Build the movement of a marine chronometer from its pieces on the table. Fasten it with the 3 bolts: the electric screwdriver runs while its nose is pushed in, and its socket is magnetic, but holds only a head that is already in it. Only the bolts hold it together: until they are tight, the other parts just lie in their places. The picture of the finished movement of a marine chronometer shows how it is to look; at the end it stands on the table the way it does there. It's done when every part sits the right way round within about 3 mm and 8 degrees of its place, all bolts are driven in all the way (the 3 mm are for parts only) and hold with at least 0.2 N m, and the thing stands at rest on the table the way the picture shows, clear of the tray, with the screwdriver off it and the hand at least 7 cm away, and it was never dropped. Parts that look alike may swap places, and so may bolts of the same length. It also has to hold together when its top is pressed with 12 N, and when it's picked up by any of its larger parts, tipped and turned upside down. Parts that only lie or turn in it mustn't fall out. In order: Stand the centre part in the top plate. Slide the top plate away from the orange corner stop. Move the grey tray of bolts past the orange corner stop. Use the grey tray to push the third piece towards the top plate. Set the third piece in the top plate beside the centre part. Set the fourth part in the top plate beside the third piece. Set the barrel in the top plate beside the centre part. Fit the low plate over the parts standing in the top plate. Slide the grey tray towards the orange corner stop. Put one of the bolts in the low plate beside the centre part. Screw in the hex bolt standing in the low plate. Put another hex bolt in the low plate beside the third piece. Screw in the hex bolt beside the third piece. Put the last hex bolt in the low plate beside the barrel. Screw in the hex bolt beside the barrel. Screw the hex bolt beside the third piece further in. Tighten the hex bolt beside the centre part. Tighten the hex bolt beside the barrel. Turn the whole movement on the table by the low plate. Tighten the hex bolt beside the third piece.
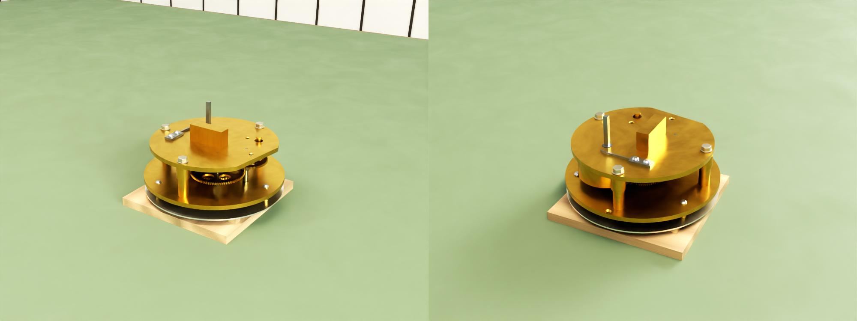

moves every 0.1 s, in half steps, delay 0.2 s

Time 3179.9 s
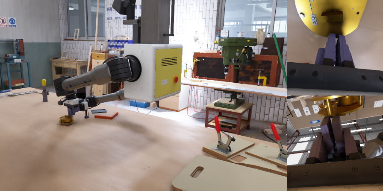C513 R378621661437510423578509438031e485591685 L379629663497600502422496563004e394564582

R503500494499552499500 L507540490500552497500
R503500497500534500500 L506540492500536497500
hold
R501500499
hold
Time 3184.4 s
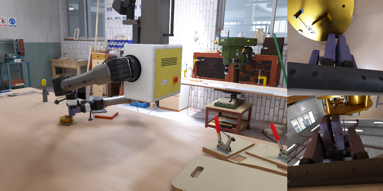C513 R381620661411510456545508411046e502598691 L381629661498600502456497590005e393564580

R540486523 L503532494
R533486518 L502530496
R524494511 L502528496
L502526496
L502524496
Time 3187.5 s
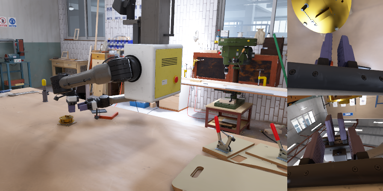C513 R390618666411511456545508411046e511596698 L381623661499600503456497590014e391561579

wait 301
R504494502 L496494498
R514482506 L488484492
R522472512 L479474489
R528468515501500499500 L475470488500498500500
R528470515506498497500 L476474486497494500516
R528474518516496496500 L479482481496486501500
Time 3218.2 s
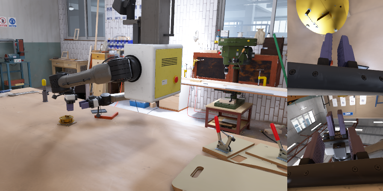C513 R393614668411510456545508411046e513593702 L379620660499600503456497590014e390559578

R530478521524494494500 L481490474493478504500
R533480524529494493500 L481496471491470505500
R536484527533492491500 L483498473488468505500e495490494
R537486528534490490500 L482500475490468507500
R536484530534488490500 L482500475490468507500
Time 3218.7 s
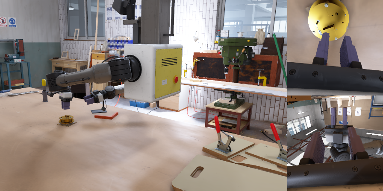C513 R401607673413521456548520415046e517575714 L373616654496600498443499582024e388557574

R536482530533488488500 L484502474490470507500
R537482531533488488500 L483502473490470510500
R539482530531486490500 L483502473490468510500
R539484527530484488500 L484502474491468511500
R537484528530484488500 L484502474491472511500
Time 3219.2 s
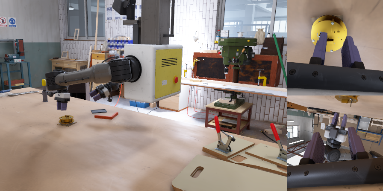C513 R412601681421544458560541431046e516544722 L367616647491599486420501560030e387555573

R537482528530482488500e504420496 L485500478493476510500
R539484530530480488500 L488500484496482507500
R539482527529480487500 L492500491497488503500
R539484527529480487500e517452495
R539482527529478487500
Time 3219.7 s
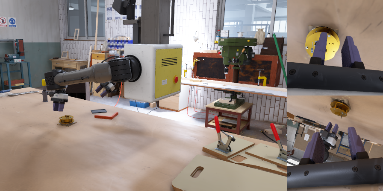C513 R421597688431561460572550452046e519524722 L363617641487597478409497541030e386555572

R540482528526478487500e532482503
R540480528526478487500e538494506
R540482528525476485500
R540482528523474487500e534504507
R539480530522474485500e534510507
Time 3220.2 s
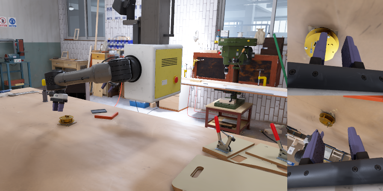C513 R432592696448579467586549483046e526516722 L362617641488597477408498539030e386555572

R540482531522474485500e532510505 L500500500
R540480531520474484500e528510504
R541478530519474485500e525508504
R539480530518474484500
R537482528516472482500
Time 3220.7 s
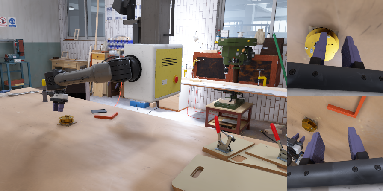C513 R441587702465590473592539510046e535517724 L362617641488597477408498539030e386555572

R537482528516472482500
R540482528515472484500
R540480531513472482500
R540478531512472481500
R537478528512472481500e510502499
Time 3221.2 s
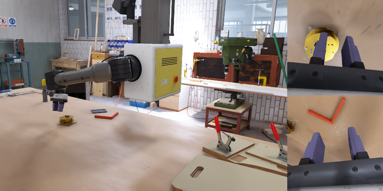C513 R453581710487597482589519541046e539515724 L362617641488597477408498539030e386555572

R533482527509474483500
R528486521506480486500
R518490513505488490500
R508496506
R501500501501498499500
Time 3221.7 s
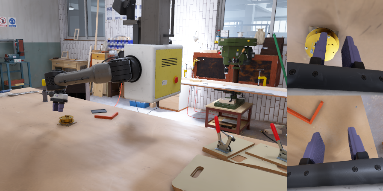C513 R461577716505599489579503561046e542515723 L362617641488597477408498539030e386555572

hold
hold
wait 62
L501502501500500500490
L504514507
L507526513499500501500
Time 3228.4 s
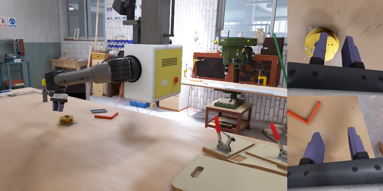C513 R462577717506599490579501562046e542514723 L362617641488597477408498539030e386555572

L509534519
L509536522500502503500e517512527
L507528516
L501518507
L499514501
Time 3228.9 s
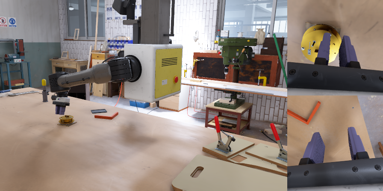C513 R462576717506599490579501562046e542514723 L364624645486596477408497540020e389558577

L499510499
hold
L500502500
hold
hold
hold
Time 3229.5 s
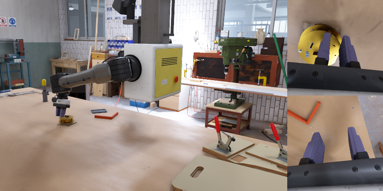C513 R462577717506599490579501562046e542514723 L364627645486596477408497540020e390560578

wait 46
L500500500500500500489
L500502500
hold
L499504499
L499506499
L499506499
L499504499
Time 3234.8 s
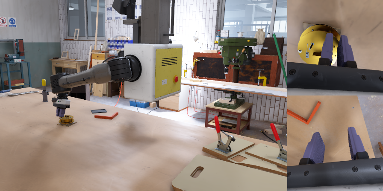C513 R462577717506599490579501562046e542514723 L364627645486596477408497540012e391560578

hold
hold
L500500500500500500503
L500500500500500500503
L500500500500500500503
L500500500500500500495
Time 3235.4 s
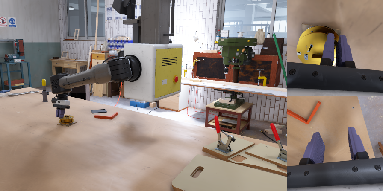C513 R462577717506599490579501562046e542514723 L364628645486596477408497540008e391561578

hold
hold
hold
hold
L500500500500500500506
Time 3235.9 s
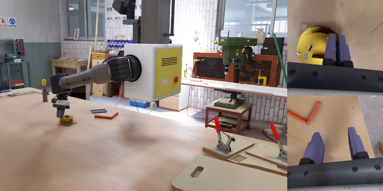C513 R462577717506599490579501562046e542514723 L364628645486596477408497540004e391561578

hold
hold
hold
hold
L500496500
L500494500
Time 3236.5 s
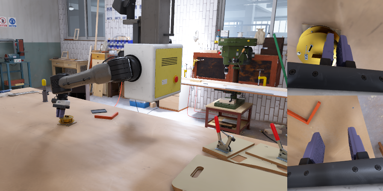C513 R462577717506599490579501562046e542514723 L364628645486596477408497540010e391561578

L500492500
L500492500500500500511
hold
hold
hold
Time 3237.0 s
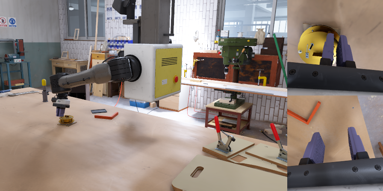C513 R462577717506599490579501562046e542514723 L364627645486596477409497540010e390560578

hold
hold
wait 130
L500496500
L499480499
L499462496500498500500
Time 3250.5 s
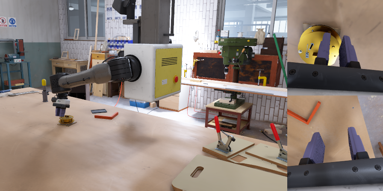C513 R462577717506599490579501562046e542514723 L364627645486596477408497540021e390560578

L500452492501494501500
L501452483504488502500
L500458470506478503500
L500468462506470503500
L500472459507466502500e478484450
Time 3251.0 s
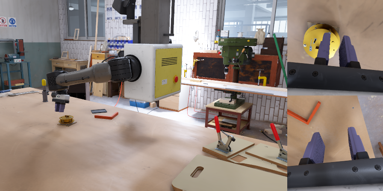C513 R462577717506599490579501562046e542514723 L364617643486597478407495536021e387556573

L501470460508466503500
L501468458508464503500
L503470456507464502500
L503472456507464502500
L503472456506466503500
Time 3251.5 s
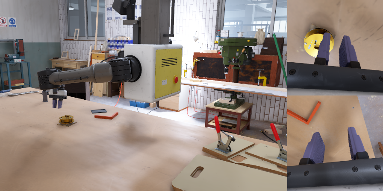C513 R462577717506599490579501562046e542514723 L363609632489598481401490506021e381552559

L501472458507466502500
L501470458506464500500
L501470458506464500500
L501470458506464500500
L501472458506466500500
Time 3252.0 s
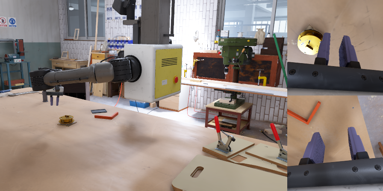C513 R462577717506599490579501562046e542514723 L363602621493598484403489477021e379550545

L503472456503466500500e497484450
L503470456503464500500
L501468458504464499500
L501470458504464499500
R500500500 L501474458504464499500
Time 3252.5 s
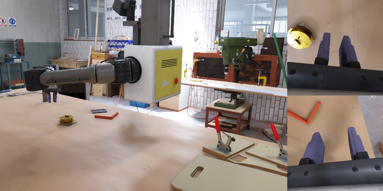C513 R462577717506599490579501562046e542515723 L364593607497599487418490443021e378547531

L501474458504464499500
L501472458504466499500
L501470458503466497500
L501470458503464497500
L500470459503464497500
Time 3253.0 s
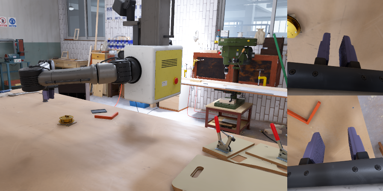C513 R462577717506599490579501562046e542515723 L364585595501600492441494419021e380544518

L500472462500468497500
L500478470500476497500e510484469
L501484480501482499500
L500492489
hold
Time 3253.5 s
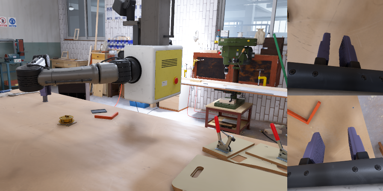C513 R462576717506599490579501562046e542514723 L365578584505600494467497406021e382541508

L500500500
hold
hold
hold
hold
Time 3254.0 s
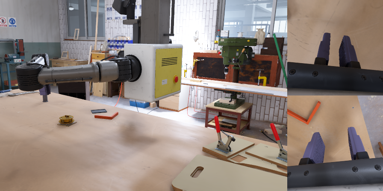C513 R462577717506599490579501562046e542514723 L365577583506600495471497404021e383541506

hold
hold
hold
hold
hold
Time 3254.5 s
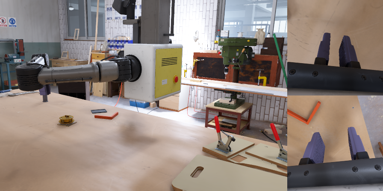C513 R462577717506599490579501562046e542514723 L365577583506600495471497404021e383541506

hold
hold
hold
hold
hold
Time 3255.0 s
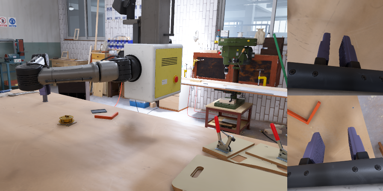C513 R462577717506599490579501562046e542514723 L365577583506600495471497404021e383541506

done
